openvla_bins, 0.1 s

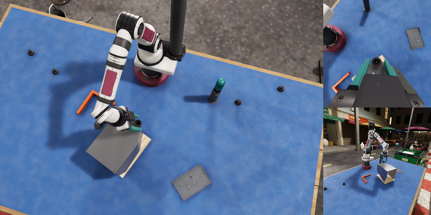R -95 62 1130, 38 19 91, 21 94 -28, 42. Camera 1307, -1 -30 -95

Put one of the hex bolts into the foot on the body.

133 131 121 127 126 127 135
